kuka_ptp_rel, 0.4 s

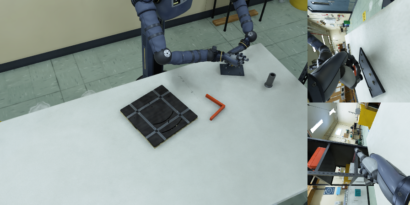R joints 52 15 -95 86 120 47 56, 569 132 229, 33 88 36, 92 -21 -33, 0, tips 65 95 80, 22 33 64, 5 30 59, -12 26 53, -28 40 72. L joints 26 49 -53 85 -61 55 23, 468 167 27, 55 -54 -63, 70 71 0, 0, tips 18 -40 106, 19 -53 108, 6 -44 68, -10 -41 61, -21 -40 54. Torso joints 738. Base. Camera 1246 -1119 1369, -49 41 -77, 64 77 0

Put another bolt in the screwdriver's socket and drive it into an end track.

R: PTP_REL {A1 -2.07, A2 -4.65, A3 -1.28, A4 -5.96, A5 -3.16, A6 0.96, A7 2.95}
L: PTP_REL {A1 -6.94, A2 -0.69, A3 5.65, A4 -1.11, A5 6.33, A6 -3.04, A7 -11.64}
L: SET_thumb({thumb_x -0.5, thumb_y 1.1, thumb_z 1.1})
